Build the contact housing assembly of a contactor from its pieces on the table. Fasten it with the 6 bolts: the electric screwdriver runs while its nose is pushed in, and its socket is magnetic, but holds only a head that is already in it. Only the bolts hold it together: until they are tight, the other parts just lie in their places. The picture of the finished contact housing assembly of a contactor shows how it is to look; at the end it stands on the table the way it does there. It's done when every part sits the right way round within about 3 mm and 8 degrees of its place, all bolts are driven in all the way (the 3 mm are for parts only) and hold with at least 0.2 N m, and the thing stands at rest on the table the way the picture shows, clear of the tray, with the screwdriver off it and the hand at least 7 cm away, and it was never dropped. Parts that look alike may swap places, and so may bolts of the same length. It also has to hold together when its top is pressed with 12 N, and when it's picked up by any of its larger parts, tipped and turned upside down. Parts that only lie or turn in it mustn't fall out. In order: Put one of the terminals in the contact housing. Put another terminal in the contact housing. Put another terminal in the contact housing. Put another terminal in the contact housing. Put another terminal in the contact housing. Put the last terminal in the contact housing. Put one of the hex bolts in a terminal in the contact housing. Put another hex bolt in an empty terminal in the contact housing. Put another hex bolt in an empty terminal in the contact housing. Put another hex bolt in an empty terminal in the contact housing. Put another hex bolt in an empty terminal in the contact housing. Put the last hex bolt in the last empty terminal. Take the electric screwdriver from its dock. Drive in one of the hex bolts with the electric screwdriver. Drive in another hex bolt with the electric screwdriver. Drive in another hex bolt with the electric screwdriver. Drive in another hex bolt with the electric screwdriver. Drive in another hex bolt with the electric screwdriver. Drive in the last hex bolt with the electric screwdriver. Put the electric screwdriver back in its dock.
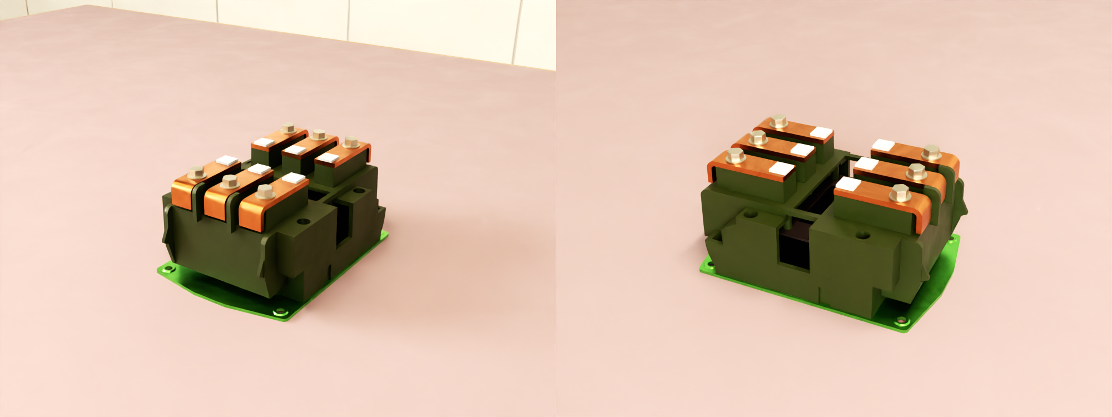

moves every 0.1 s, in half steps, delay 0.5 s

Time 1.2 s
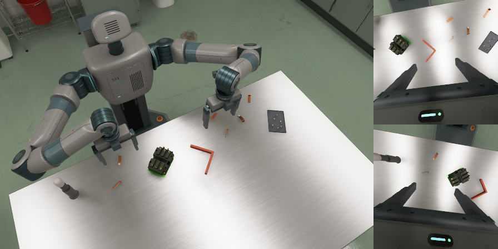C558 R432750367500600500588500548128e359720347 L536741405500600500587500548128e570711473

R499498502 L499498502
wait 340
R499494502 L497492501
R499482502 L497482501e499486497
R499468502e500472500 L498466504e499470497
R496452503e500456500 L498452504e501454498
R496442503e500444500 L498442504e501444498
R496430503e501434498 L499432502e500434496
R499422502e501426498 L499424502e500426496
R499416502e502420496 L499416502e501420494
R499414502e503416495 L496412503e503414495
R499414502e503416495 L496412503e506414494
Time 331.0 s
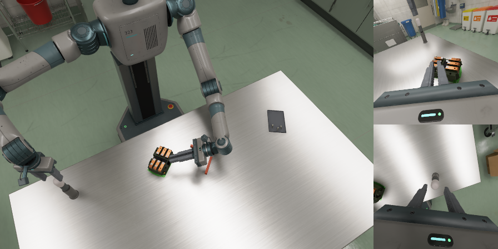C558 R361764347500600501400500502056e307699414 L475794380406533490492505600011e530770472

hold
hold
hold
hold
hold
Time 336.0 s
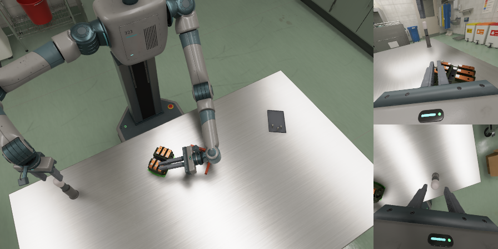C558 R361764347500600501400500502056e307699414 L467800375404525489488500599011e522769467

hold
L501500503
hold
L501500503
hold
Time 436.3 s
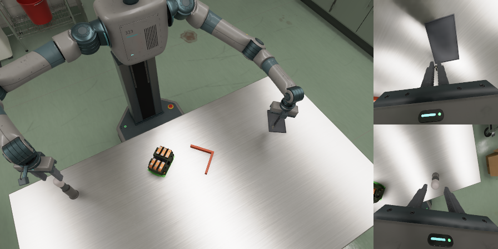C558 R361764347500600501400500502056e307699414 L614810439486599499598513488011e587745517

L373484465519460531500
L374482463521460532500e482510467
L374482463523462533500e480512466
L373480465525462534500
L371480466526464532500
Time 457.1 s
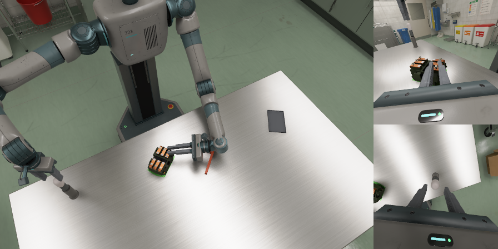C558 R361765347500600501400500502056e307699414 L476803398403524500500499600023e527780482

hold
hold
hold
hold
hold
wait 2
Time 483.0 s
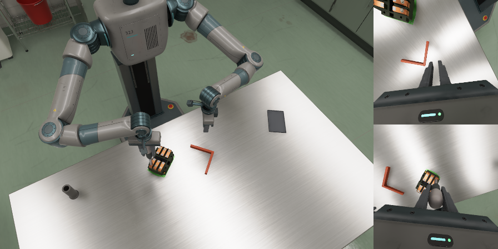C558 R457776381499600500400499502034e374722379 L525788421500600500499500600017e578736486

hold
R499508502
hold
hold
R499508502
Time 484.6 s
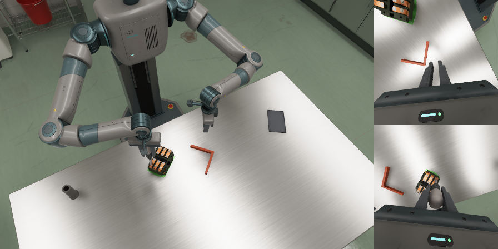C558 R457777381499600501400499502034e374723380 L525788421500600500499500600017e578736486

hold
hold
hold
hold
hold
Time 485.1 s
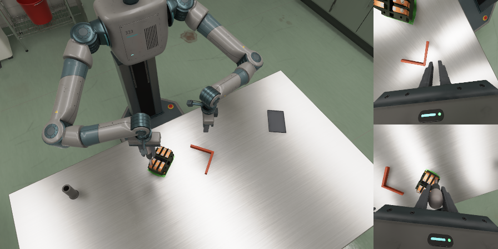C558 R457777381499600501400499502034e374726381 L525788421500600500499500600017e578736486

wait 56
R498502504
R498488504
R499476502
R501466503
R506460501
R521462495
R530474491498500499500
R529488489
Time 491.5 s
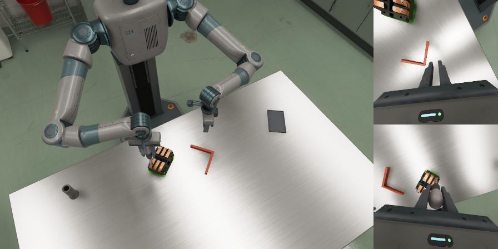C558 R457776381500600500400500502034e374726380 L525788421500600500499500600017e578736486

R520498493
R510502499
R502500501
R499500502
hold
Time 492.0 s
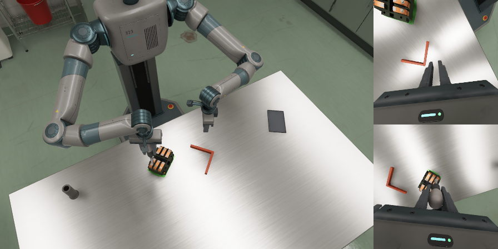C558 R460770379500600500400500502034e379723379 L525788421500600500499500600017e578736486

hold
hold
hold
Re506508501
hold
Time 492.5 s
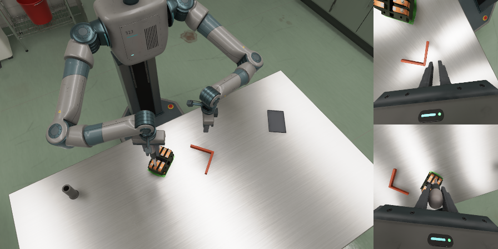C558 R462770379500600500400500502034e380723379 L525788421500600500499500600017e578736486

hold
hold
hold
hold
hold
hold
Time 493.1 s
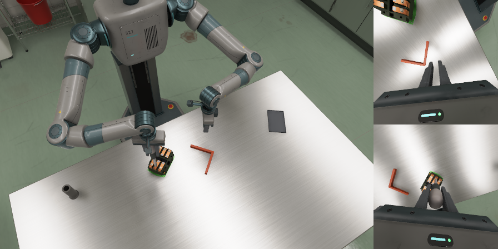C558 R462770378500600500400500502034e380724379 L525788421500600500499500600017e578736486

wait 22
R499498502
R499500502
R499504502
R499506502
R499508502
R499510502
R498510504
R500512504
R501512503
R501512503
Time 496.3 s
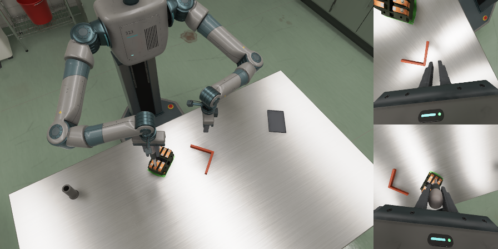C558 R462772378500600500400500502034e380725379 L525788421500600500499500600017e578736486

R502508501
hold
hold
hold
R500506504
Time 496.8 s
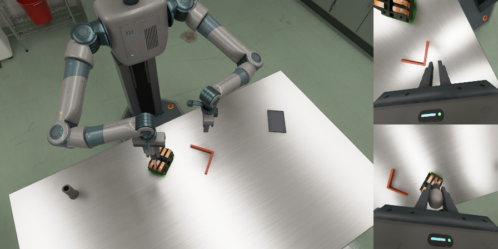C558 R462774379500600500400500502034e380726380 L525788421500600500499500600017e578736486

R500508504
hold
hold
hold
hold
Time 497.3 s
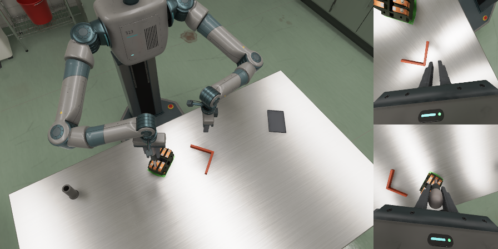C558 R463775378500600499400500502034e380727380 L525788421500600500499500600017e578736486

hold
hold
hold
Re506514506
hold
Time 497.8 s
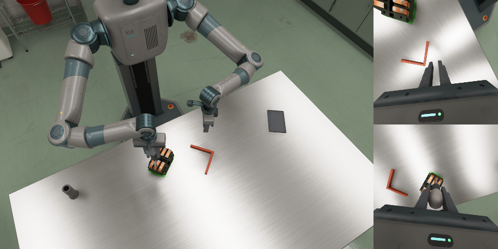C558 R463775378500600500400500502034e380727380 L525788421500600500499500600017e578736486

hold
hold
hold
hold
hold
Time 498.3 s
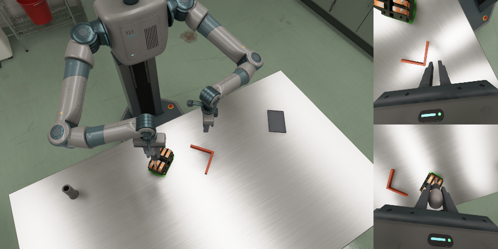C558 R463775378500600500400500502034e380728380 L525788421500600500499500600017e578736486

hold
hold
hold
hold
hold
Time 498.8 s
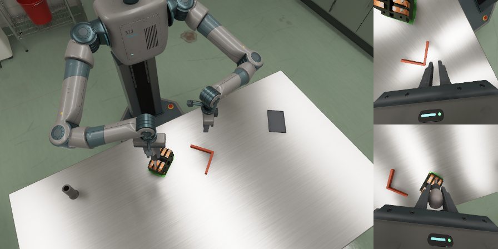C558 R463776378500600500400500502034e380728381 L525788421500600500499500600017e578736486

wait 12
R499506502
hold
hold
R501506503
R501508503
hold
hold
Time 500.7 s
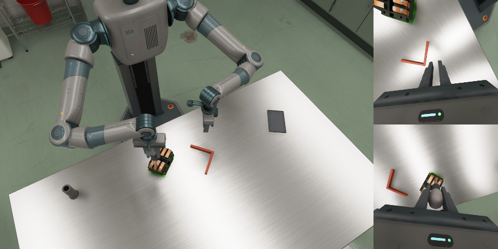C558 R463776378500600500400500502034e380728381 L525788421500600500499500600017e578736486

R499506502
R499508502
hold
hold
hold
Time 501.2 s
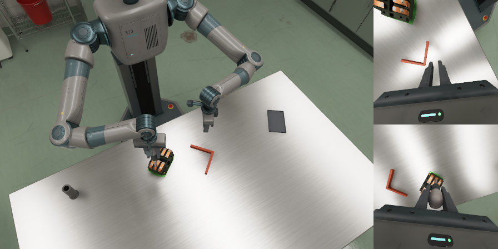C558 R463776378500600500400500502034e380729381 L525788421500600500499500600017e578736486

hold
R501508503
hold
hold
hold
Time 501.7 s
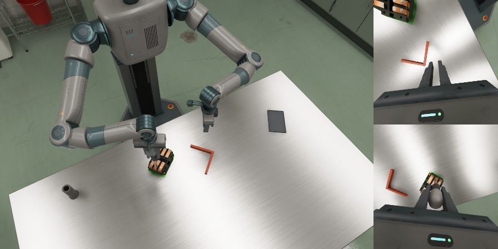C558 R463777378500600500400500502034e380729381 L525788421500600500499500600017e578736486

hold
hold
R498508504
hold
hold
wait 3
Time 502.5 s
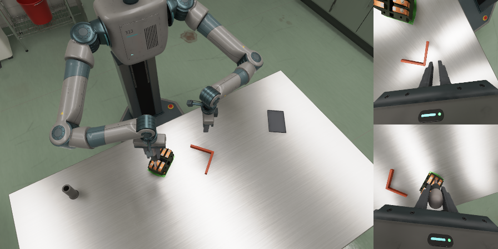C558 R463777378500600500400500502034e380729381 L525788421500600500499500600017e578736486

Re505514503
hold
hold
hold
hold
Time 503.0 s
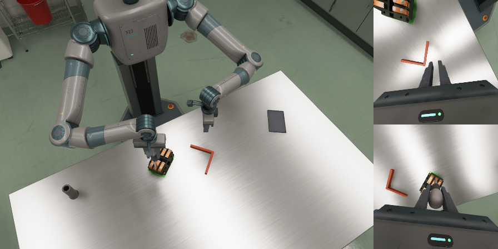C558 R463777378500600500400500502034e380729381 L525788421500600500499500600017e578736486

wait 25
R501506503
R501496503
R501482503
R499470502
R501464503
R513458498
R526466494
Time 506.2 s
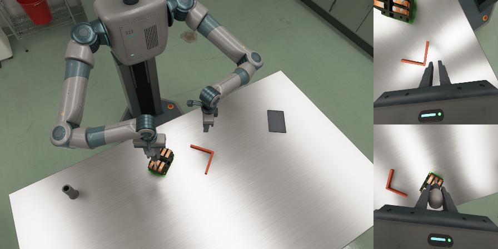C558 R463777378500600500400500502034e381730381 L525788421500600500499500600017e578736486

R533480490
R528492490
R516502495
R505502498
hold
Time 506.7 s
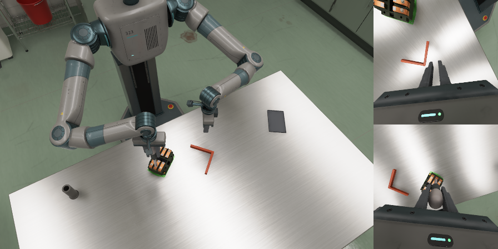C558 R464771378500600500400500502034e383727380 L525788421500600500499500600017e578736486

R499498502
hold
hold
hold
hold
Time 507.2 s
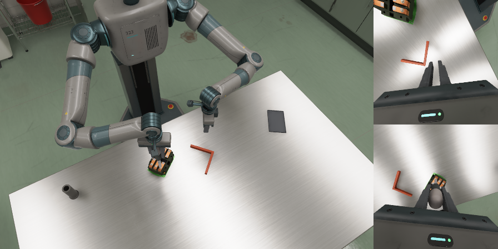C558 R468770376500600500400500502034e387726379 L525788421500600500499500600017e578736486

hold
hold
hold
hold
hold
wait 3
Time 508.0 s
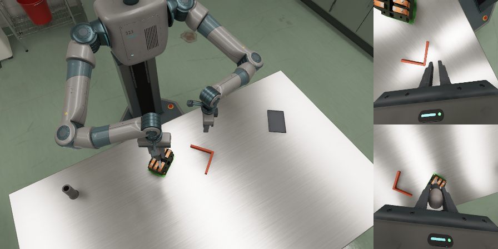C558 R468770376500600500400500502034e387726379 L525788421500600500499500600017e578736486

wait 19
R501498503
R500500504
R498504504
R498504504
R499506502
R499508502
R499510502
R499510502
R499510502
R499512502
R499512502
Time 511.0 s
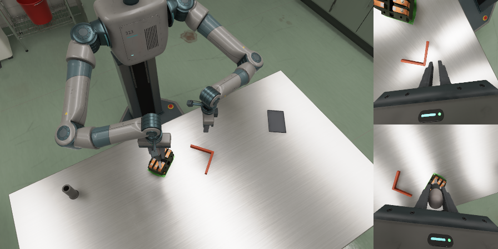C558 R468772376500600500400500502034e387727380 L525788421500600500499500600017e578736486

R499512502
hold
hold
hold
hold
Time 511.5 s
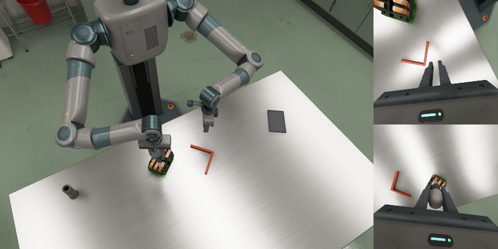C558 R468775376500600500400500502034e386729380 L525788421500600500499500600017e578736486

hold
R499508502
hold
hold
hold
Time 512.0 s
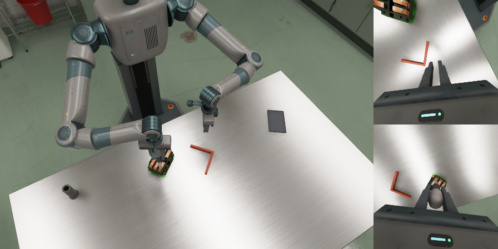C558 R468775376500600500400500502034e386729380 L525788421500600500499500600017e578736486

hold
hold
hold
hold
hold
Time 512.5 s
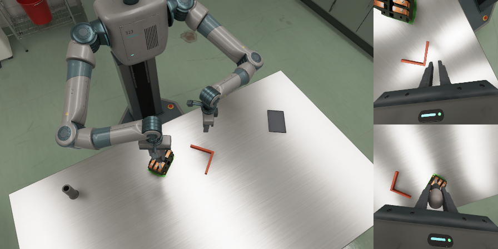C558 R468776376500600500400500502034e386729380 L525788421500600500499500600017e578736486

hold
hold
hold
hold
hold
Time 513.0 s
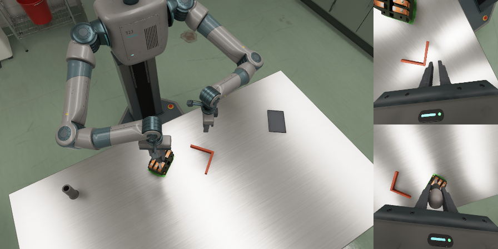C558 R468776376500600500400500502034e386729380 L525788421500600500499500600017e578736486

hold
hold
hold
hold
hold
